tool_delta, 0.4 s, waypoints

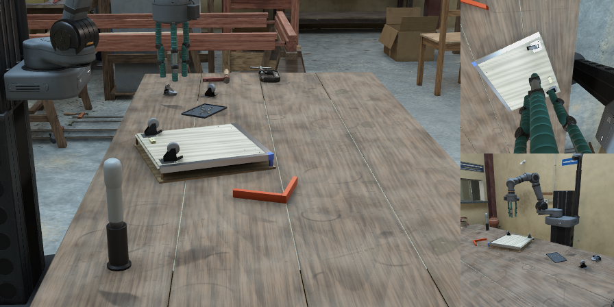R -150 394 1776, 0 100 1, -78 1 -62, 50. Base. Camera 649, 0 33 94, 100 1 0

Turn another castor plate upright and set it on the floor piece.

R501501500500500500500 B501551500
